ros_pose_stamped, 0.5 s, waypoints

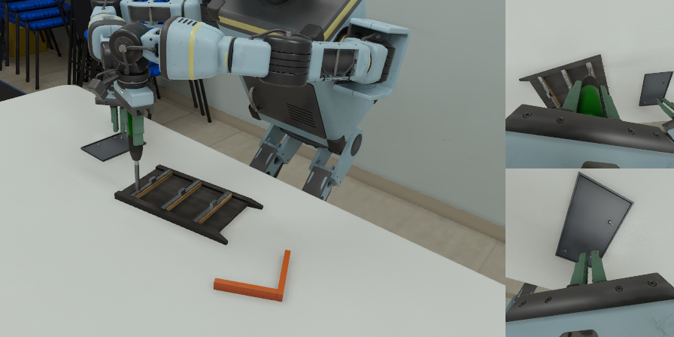R 419 -293 803, 0 0 -100, 60 -80 0, 9. L 577 -34 928, 0 0 -100, -33 -94 0, 31. Base. Camera 1242 784 1461, -70 -51 -50, -63 77 8
right_pose: {position: {x: 0.4186, y: -0.2927, z: 0.8033}, orientation: {x: 0.949, y: 0.315, z: -0.001, w: 0.002}}
right_gripper: {position: 0.0085}
left_pose: {position: {x: 0.5767, y: -0.0344, z: 0.9281}, orientation: {x: 0.986, y: -0.168, z: 0.000, w: 0.001}}
left_gripper: {position: 0.0309}
base: {forward: 0.0000, left: 0.0000, turn_left: 0.000}

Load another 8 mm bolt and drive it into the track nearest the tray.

right_pose: {position: {x: 0.4185, y: -0.2927, z: 0.8034}, orientation: {x: 0.951, y: 0.310, z: 0.000, w: -0.003}}
right_gripper: {position: 0.0093}
left_pose: {position: {x: 0.5770, y: -0.0350, z: 0.9221}, orientation: {x: 0.986, y: -0.167, z: 0.003, w: 0.000}}
left_gripper: {position: 0.0000}
base: {forward: 0.0000, left: 0.0003, turn_left: 0.000}
